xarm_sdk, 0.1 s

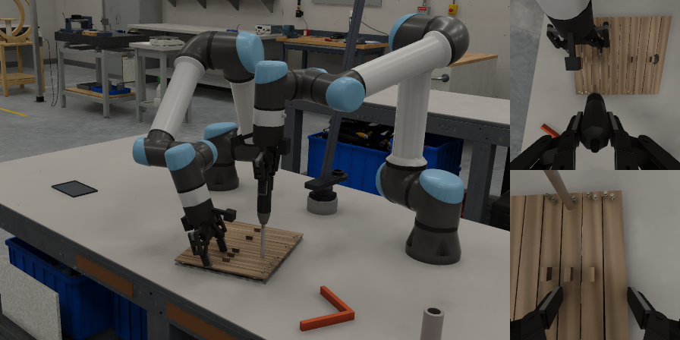R 544 45 33, -16 31 -94, 94 32 -6, 85. L 472 147 236, 1 0 -100, -95 -32 -1, 35. Camera 1555 1042 698, -72 -62 -29, -66 75 3
right.set_servo_cartesian([544.5, 44.8, 33.0, -176.5, -20.0, 107.7])
right.set_gripper_position(850)
left.set_servo_cartesian([472.1, 146.6, 236.3, -179.2, -0.1, -71.3])
left.set_gripper_position(346)

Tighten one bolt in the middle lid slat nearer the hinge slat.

right.set_servo_cartesian([544.5, 44.8, 33.1, -176.5, -20.0, 107.7])
left.set_servo_cartesian([472.2, 146.5, 237.4, -179.2, -0.1, -71.3])
left.set_gripper_position(248)
